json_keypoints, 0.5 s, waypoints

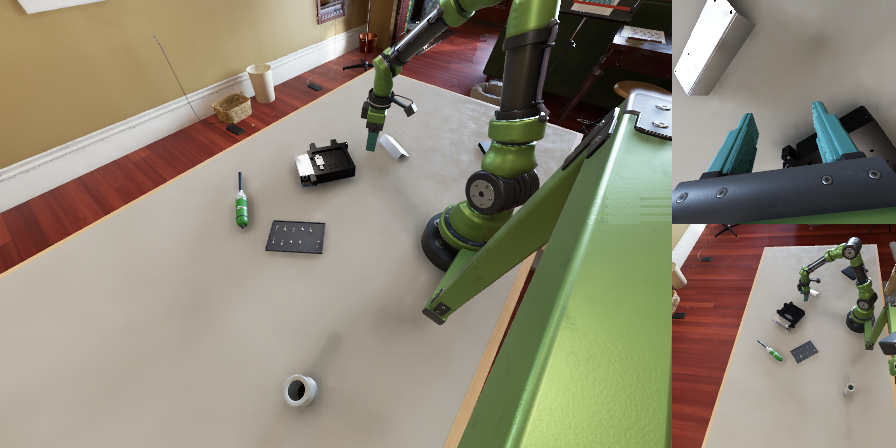R 371 -141 81, 8 -5 -100, -43 90 -8, 60. Camera 28 444 537, 38 -45 -81, -76 -65 0
{"arm": {"points": [361.1, -134.8, 200.6, 387.7, -177.1, 84.5, 353.7, -105.6, 77.8]}}

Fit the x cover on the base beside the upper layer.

{"arm": {"points": [348.3, -210.5, 187.7, 346.6, -252.9, 68.6, 357.9, -174.2, 67.0]}}
